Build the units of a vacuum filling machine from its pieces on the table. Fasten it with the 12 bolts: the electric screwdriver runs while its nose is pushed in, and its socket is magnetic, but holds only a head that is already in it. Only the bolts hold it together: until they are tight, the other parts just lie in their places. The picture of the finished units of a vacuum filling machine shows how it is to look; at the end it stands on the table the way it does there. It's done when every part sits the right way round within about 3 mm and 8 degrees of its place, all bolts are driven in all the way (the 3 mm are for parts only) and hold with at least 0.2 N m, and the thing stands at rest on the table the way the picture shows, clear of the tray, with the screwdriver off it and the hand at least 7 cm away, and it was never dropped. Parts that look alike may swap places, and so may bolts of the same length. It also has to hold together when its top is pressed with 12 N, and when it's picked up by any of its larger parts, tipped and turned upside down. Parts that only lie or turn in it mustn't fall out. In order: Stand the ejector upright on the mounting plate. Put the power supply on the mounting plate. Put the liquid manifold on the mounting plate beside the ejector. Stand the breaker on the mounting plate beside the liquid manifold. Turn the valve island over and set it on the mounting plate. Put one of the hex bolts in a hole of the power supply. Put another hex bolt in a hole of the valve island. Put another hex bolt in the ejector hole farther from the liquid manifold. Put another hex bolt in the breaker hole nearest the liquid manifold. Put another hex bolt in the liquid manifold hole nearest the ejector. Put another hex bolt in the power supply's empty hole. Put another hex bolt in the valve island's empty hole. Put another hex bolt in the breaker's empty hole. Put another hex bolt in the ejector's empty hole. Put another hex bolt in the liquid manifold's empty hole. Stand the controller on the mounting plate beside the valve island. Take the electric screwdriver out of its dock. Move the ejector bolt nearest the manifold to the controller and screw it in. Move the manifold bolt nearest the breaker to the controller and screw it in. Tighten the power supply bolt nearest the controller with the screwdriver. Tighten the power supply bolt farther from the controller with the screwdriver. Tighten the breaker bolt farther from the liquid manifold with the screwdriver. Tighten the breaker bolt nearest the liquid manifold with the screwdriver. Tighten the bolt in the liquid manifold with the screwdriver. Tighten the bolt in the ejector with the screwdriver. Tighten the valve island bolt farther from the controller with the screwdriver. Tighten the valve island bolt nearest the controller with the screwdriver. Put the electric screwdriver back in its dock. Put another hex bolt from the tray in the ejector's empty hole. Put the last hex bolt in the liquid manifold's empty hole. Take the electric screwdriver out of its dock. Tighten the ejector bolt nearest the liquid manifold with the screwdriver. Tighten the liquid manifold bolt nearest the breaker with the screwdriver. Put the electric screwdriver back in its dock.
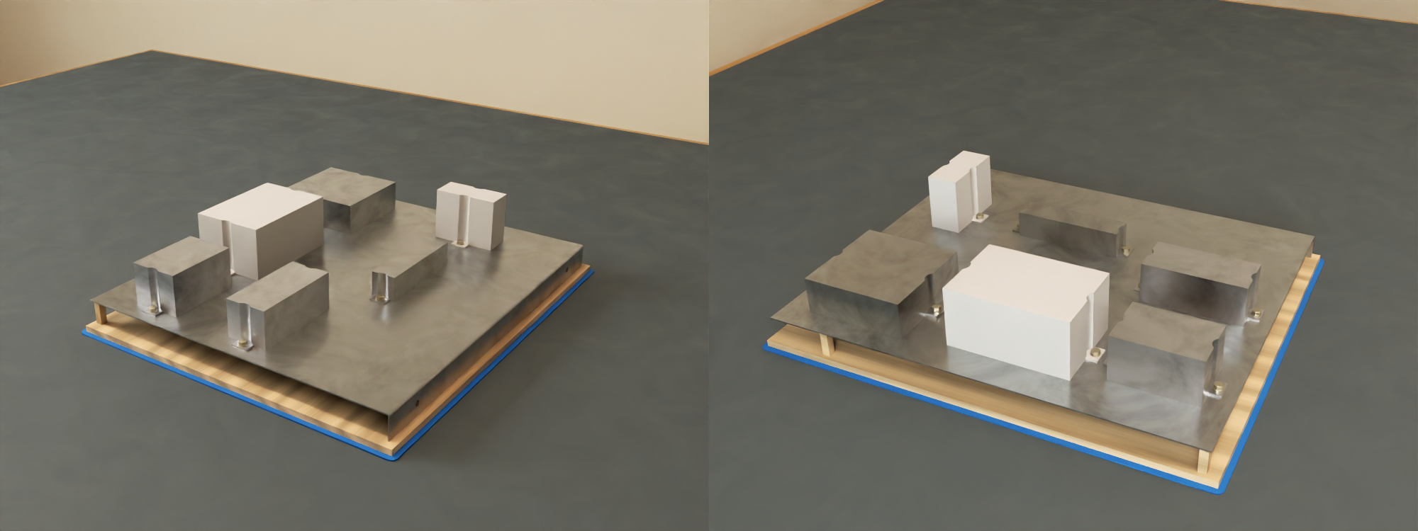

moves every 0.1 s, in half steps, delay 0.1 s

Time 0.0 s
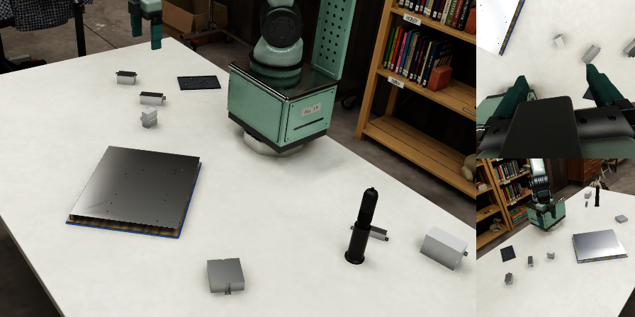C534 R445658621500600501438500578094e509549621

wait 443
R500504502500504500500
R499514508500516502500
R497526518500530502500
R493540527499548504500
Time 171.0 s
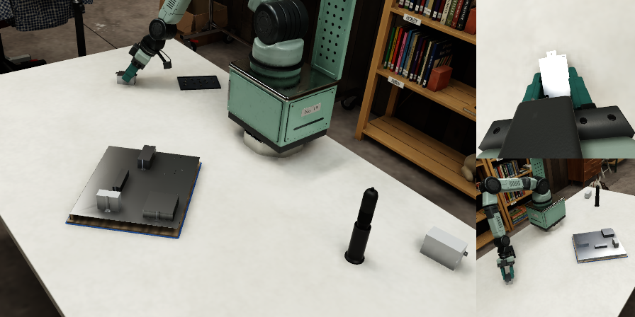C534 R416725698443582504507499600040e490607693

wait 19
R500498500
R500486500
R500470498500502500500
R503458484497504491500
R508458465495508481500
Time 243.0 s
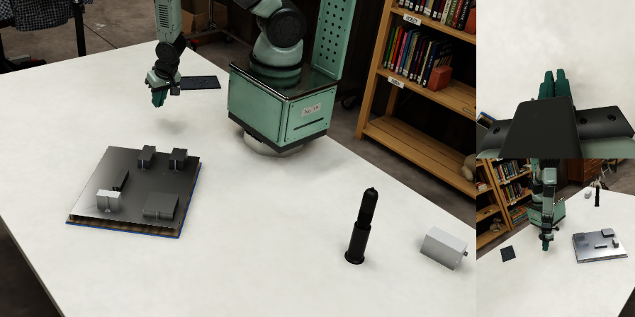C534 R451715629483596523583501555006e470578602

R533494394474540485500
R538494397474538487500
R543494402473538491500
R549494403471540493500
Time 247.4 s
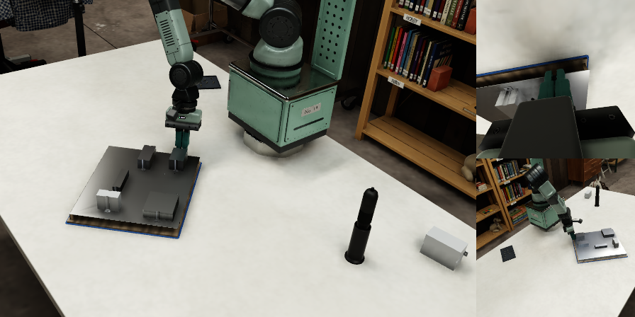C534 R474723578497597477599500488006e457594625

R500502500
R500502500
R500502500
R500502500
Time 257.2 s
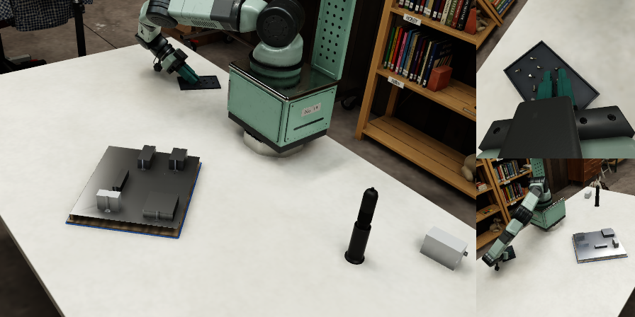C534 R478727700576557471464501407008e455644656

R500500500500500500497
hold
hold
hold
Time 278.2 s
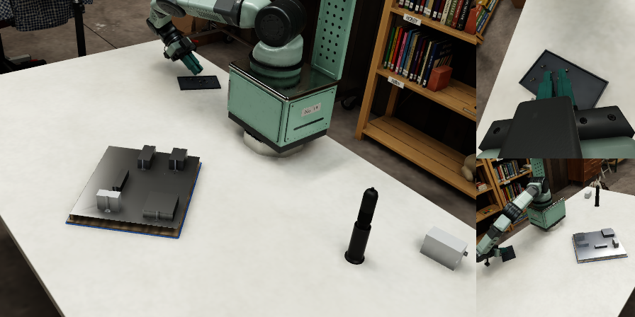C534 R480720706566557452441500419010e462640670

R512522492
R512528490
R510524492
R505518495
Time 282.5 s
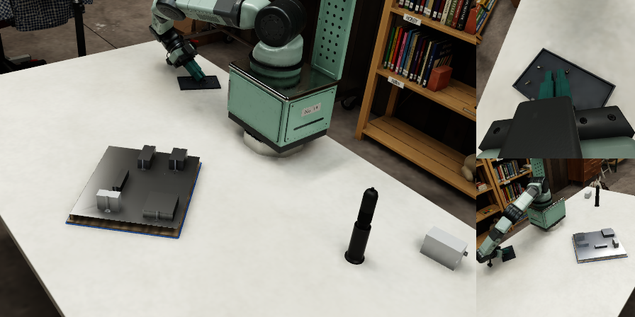C534 R483723704566558452442500419006e460639668

R472468452505480509500
R459484434506472513500
R451494422507466516500
R451494420507466516500
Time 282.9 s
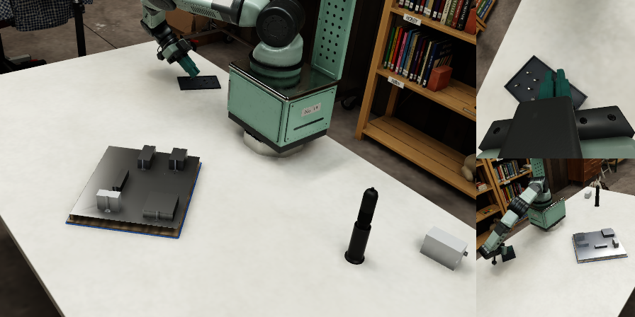C534 R475717692568565466456499410006e452626648

R449494418505466517500
R448494416505466519500
R449494420505466519500
R446492415502464521500
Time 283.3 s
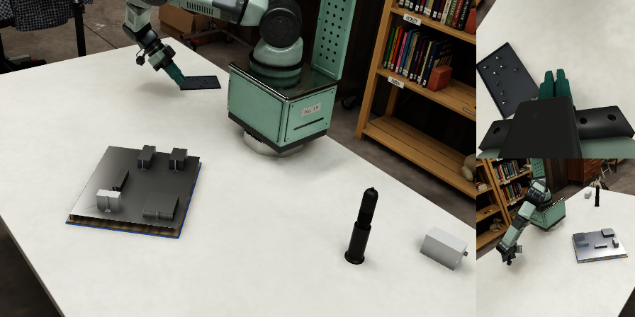C534 R464716674565575487481499402006e450614625

R450494414501464520500
R453496411501462520500
R459496410499464520500
R461494406497464520500
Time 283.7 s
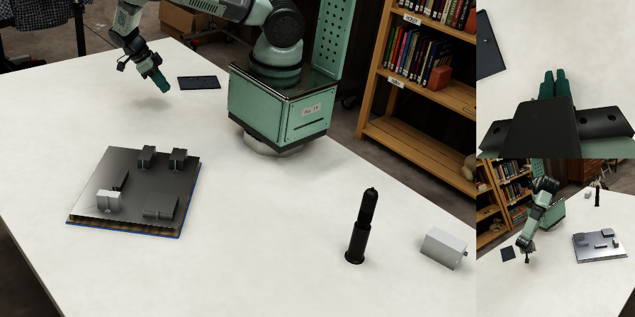C534 R453715655554584504509499400006e454604606

R468492403495464519500
R474492402495464519500e539452442
R479492401493462519500
R485494402491464519500
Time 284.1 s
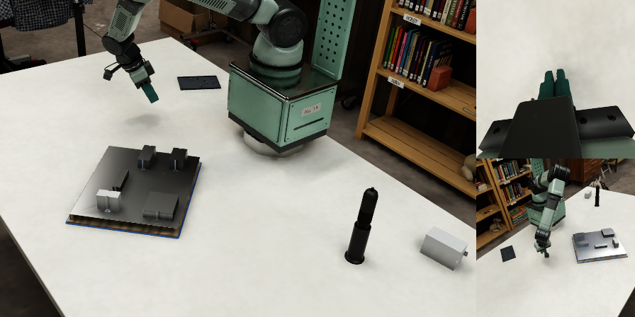C534 R446714634538592514537499407006e462594592

R489494401491464519500
R493494399489464518500
R493494397487466516500
R491494397487466514500
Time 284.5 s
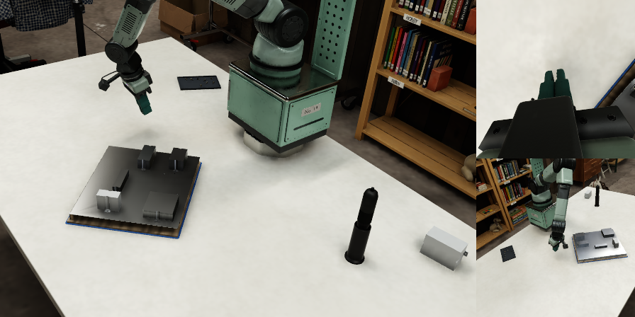C534 R444712612521597515561499421006e471586583

R486494396488468512500
R481494397488470512500
R479494397486470512500
R479492397486470510500
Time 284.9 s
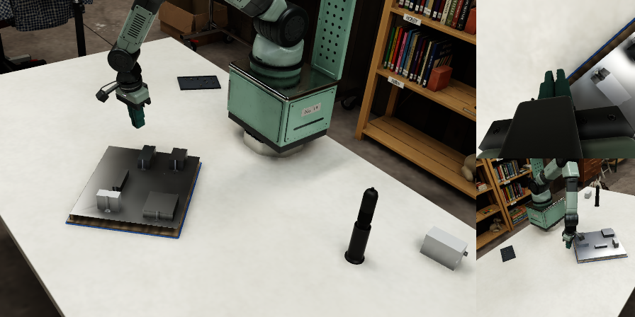C534 R441711590509599509578499437006e477583577

R479492399486472508500
R484494396486474508500
R487496398486474508500
R491496399487474506500
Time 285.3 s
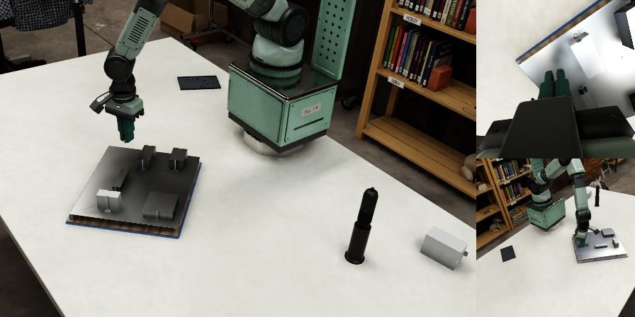C534 R436710567501600500589499455006e480583573

R496494396487476506500
R498494394487476504500
R500494394487476504500e503514484
R502496395487478504500
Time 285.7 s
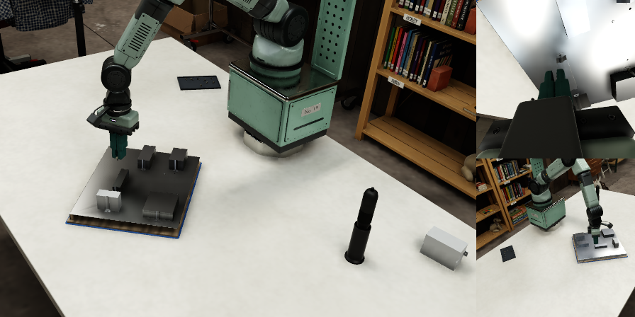C534 R435709545498600491596499473006e482586569

R502504407487480504500
R501516425489484504500
R499534447493490503500
R500546474
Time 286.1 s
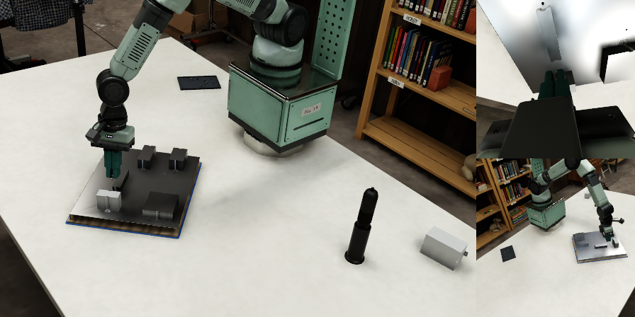C534 R435711526497598483599500486006e481592564

R502548490498498500500
R501540496
R498524500
R500510500
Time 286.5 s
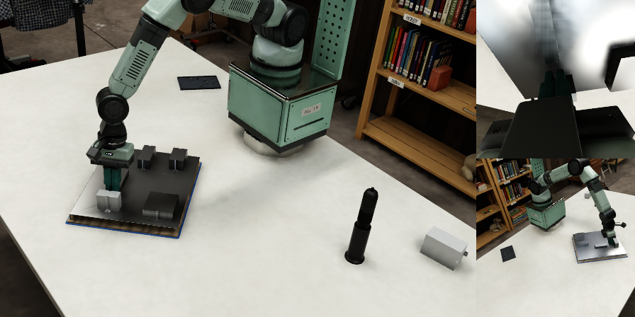C534 R435720524498598482599500488006e478599563

hold
hold
hold
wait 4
R498502498
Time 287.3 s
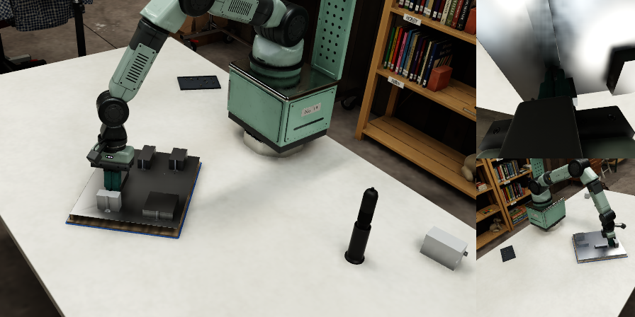C534 R435721524498598482599500488006e478599563

R499504494
R501506494
R501504496
R500502498
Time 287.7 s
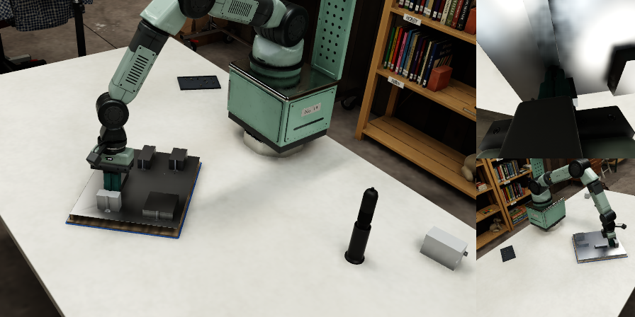C534 R435722523498598482599500488006e478600562

hold
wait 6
R500502500
hold
R500504500
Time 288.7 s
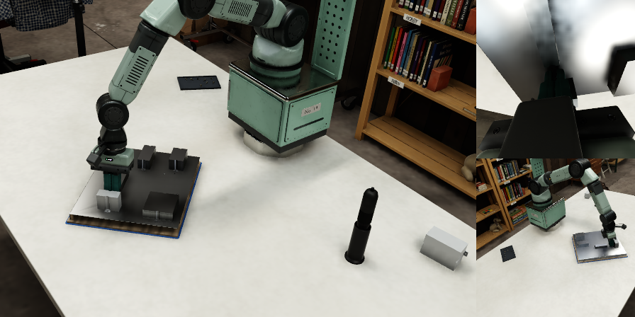C534 R435722523498598482599500488006e478600562

R500504500
R500504500
R500504500
R500504500
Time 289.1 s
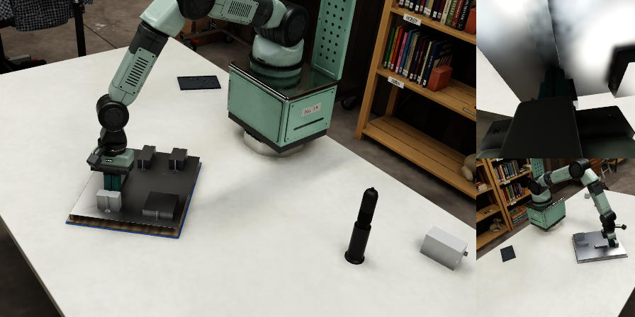C534 R435723523498598482599500488006e478601562

hold
R500502500
R500504500
hold
R500504500
hold
R500502500
hold
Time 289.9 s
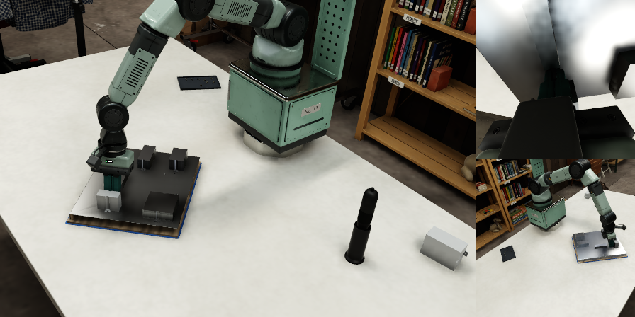C534 R435723523498598482599500488006e478601562

hold
hold
hold
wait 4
Re518506481
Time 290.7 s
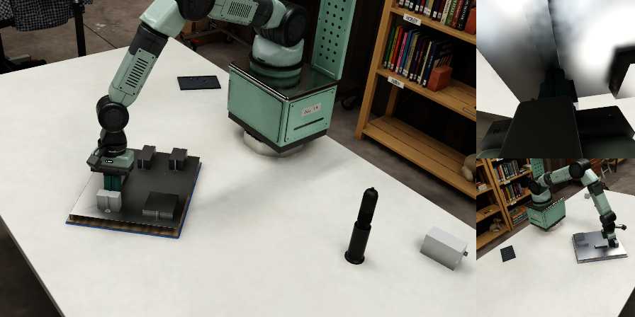C534 R435723523498598482599500488006e478601562

hold
hold
R500502500500500500504
hold
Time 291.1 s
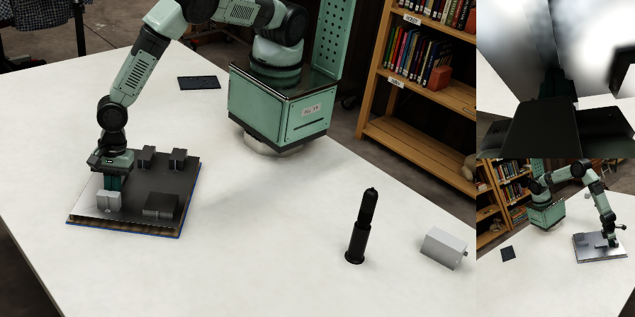C534 R435723523498598482599500488006e480601559

hold
hold
hold
hold
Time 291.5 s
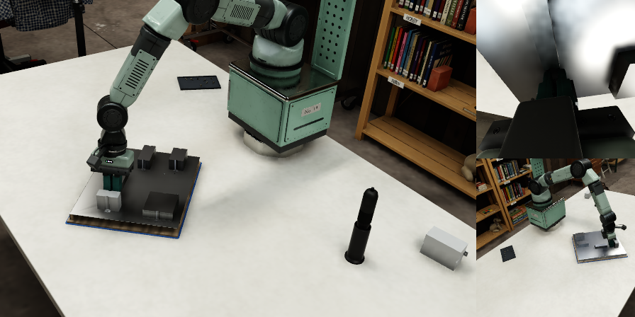C534 R435723523498598482599500488010e480601559

hold
hold
hold
hold
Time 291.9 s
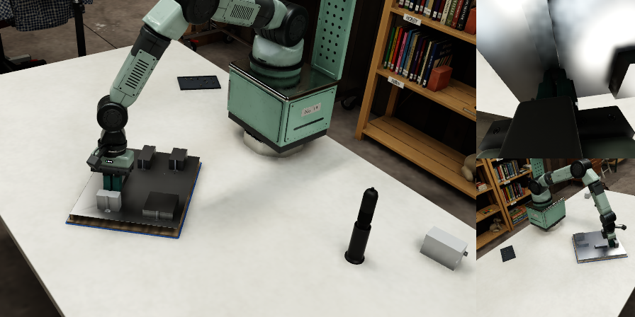C534 R435723523498598482599500488010e480601559

hold
hold
hold
hold
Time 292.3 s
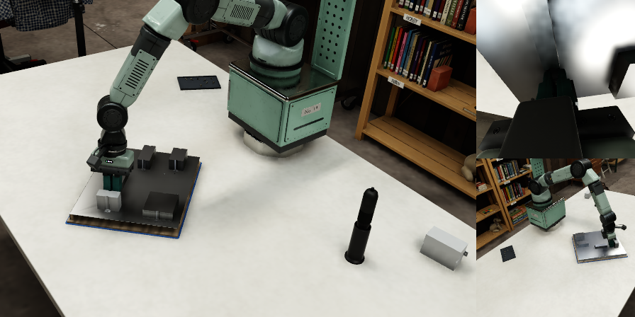C534 R435723523498598482599500488010e480601559

hold
hold
hold
hold
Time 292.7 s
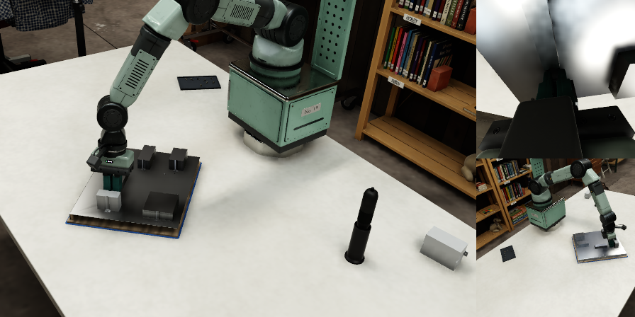C534 R435723523498598482599500488010e480601559

hold
hold
hold
hold
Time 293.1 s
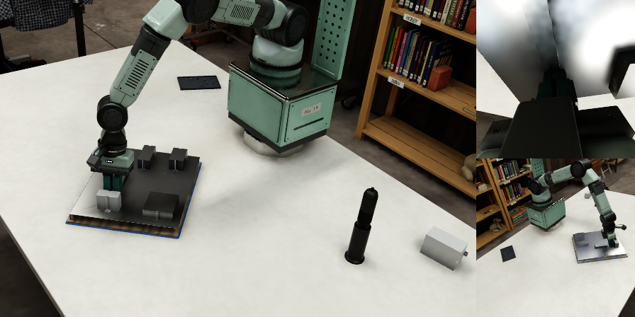C534 R435723523498598482599500488010e480601559

hold
hold
hold
hold
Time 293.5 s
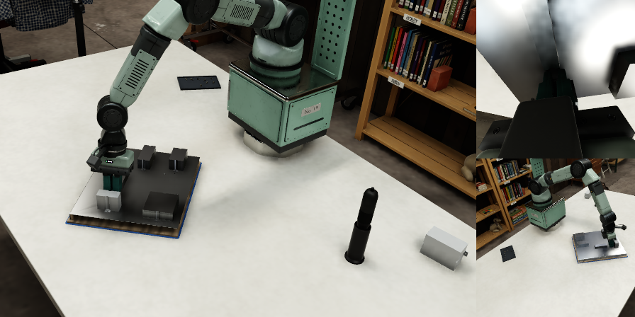C534 R435723523498598482599500488010e480601559

hold
hold
hold
hold
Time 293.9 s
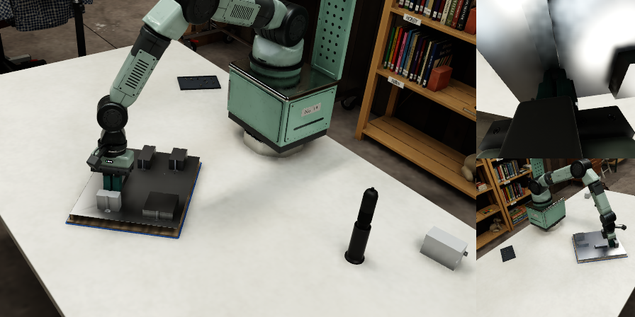C534 R435723523498598482599500488010e480601559

hold
hold
hold
hold
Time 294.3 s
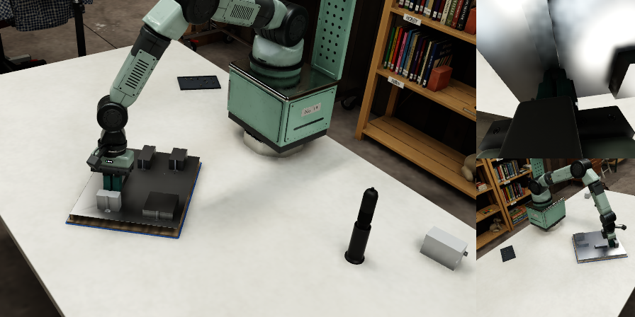C534 R435723523498598482599500488010e480601559

hold
hold
hold
hold
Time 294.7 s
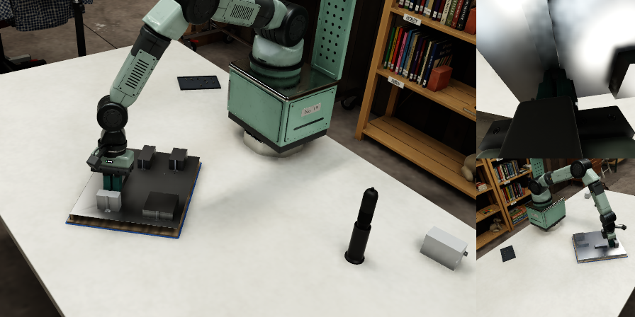C534 R435723523498598482599500488010e480601559

hold
hold
hold
hold
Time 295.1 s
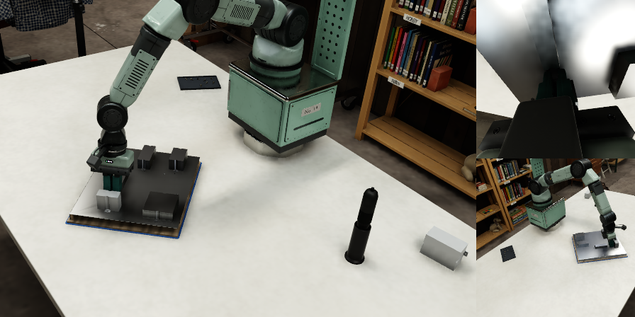C534 R435723523498598482599500488010e480601559

hold
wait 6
R500500502
R499490504
R501474506
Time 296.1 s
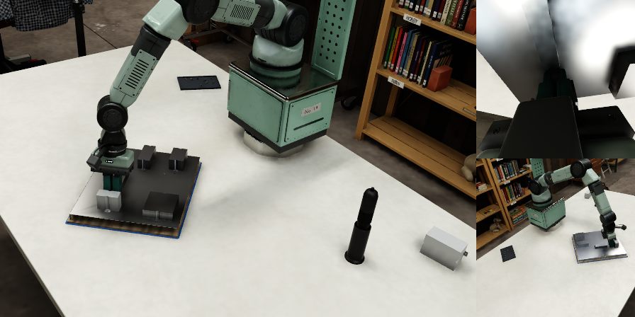C534 R435723523498598482599500488010e480601559

R501458506
R502448513
R501440529502496500500
R499442551502490500500
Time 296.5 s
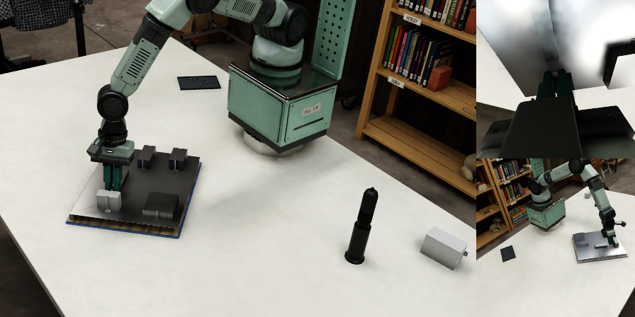C534 R436714525498598482599500488010e483592563

R501468575502482500500
R502492594502476498500
R501502602502474498500
R502504604502474500500
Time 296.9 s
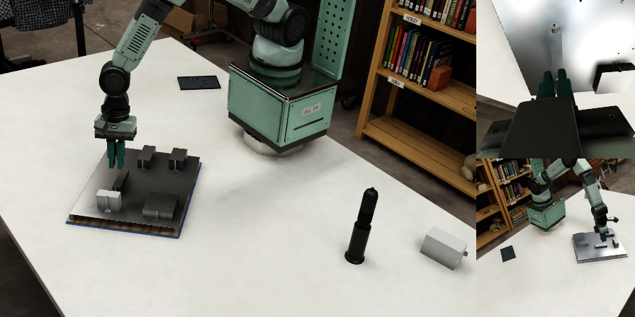C534 R436708543500599483600500503010e479583575

R503502602502472500500
R503502602502470500500
R504504604502466500500
R508504605502460500500e475488577
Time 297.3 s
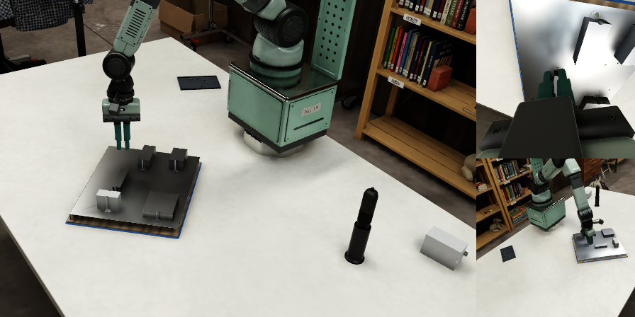C534 R437708565503599485597501525010e473579590

R511502603502454500500
R514502604504448501500
R516504606504442501500
R514504606502438500500
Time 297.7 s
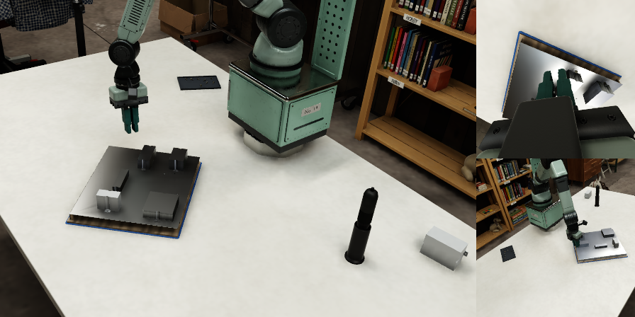C534 R440709588507599489582501558010e470577606

R513504602502436500500
R514504598502436502500
R510504595502434502500
R506502592502434502500
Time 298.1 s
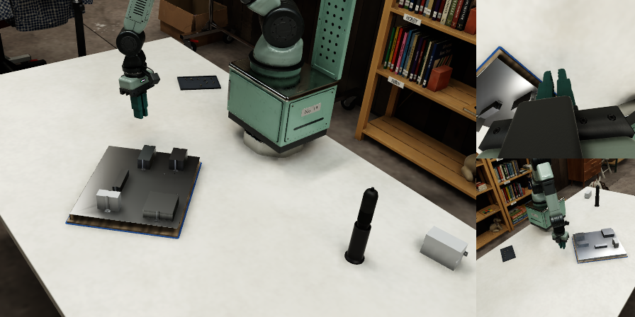C534 R443710610510599494545501589010e469577621

R503504588502432502500
R501504585501432504500
R504504582499434506500
R506502582499434508500
